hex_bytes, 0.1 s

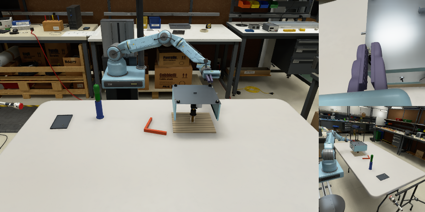R 310 582 1358, 6 19 -98, -100 0 -6, 6. Base. Camera 811, 0 49 87, 100 -1 0

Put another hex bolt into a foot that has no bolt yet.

7E47FE802800800800FE7800800800
